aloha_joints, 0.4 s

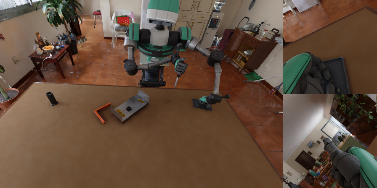R joints 66 4 -79 110 142 92 -22, 490 154 1130, 75 65 9, 64 -75 13, 0, tips 66 94 80, 21 36 68, 5 32 57, -11 29 53, -28 35 67. L joints 85 49 -104 67 -88 101 26, 448 420 759, 4 25 -97, 100 5 5, 2, tips 17 -35 106, 18 -60 108, 6 -43 74, -10 -40 66, -21 -39 59. Torso joints 229. Base. Camera 1157 -175 1515, -74 5 -68, 1 100 7
[1.484, 0.864, -1.821, 1.163, -1.529, 1.761, 0.451, 0.02, 0.017, -0.035, 0.106, 0.018, -0.060, 0.108, 0.006, -0.043, 0.074, -0.010, -0.040, 0.066, -0.021, -0.039, 0.059, 1.152, 0.064, -1.370, 1.928, 2.476, 1.608, -0.383, 0.00, 0.066, 0.094, 0.080, 0.021, 0.036, 0.068, 0.005, 0.032, 0.057, -0.011, 0.029, 0.053, -0.028, 0.035, 0.067, 0.229, 0.000, 0.000, 0.000]

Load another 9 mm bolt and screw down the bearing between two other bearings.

[1.481, 0.862, -1.822, 1.160, -1.531, 1.755, 0.449, 0.00, 0.017, -0.039, 0.106, 0.018, -0.053, 0.108, 0.006, -0.043, 0.074, -0.010, -0.040, 0.065, -0.021, -0.039, 0.059, 1.154, 0.063, -1.368, 1.929, 2.481, 1.608, -0.389, 0.00, 0.064, 0.095, 0.080, 0.022, 0.037, 0.064, 0.005, 0.035, 0.057, -0.012, 0.031, 0.051, -0.027, 0.036, 0.063, 0.229, 0.000, 0.000, 0.000]
